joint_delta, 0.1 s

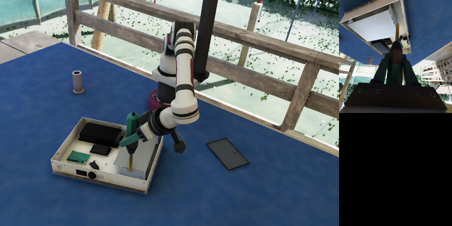R joints -34 55 57 -72 116 91, 442 135 185, -1 -67 -74, 100 -1 0, 34. Camera 969 546 768, -71 -39 -58, -54 84 9

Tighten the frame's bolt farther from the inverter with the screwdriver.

R498506504509489513466
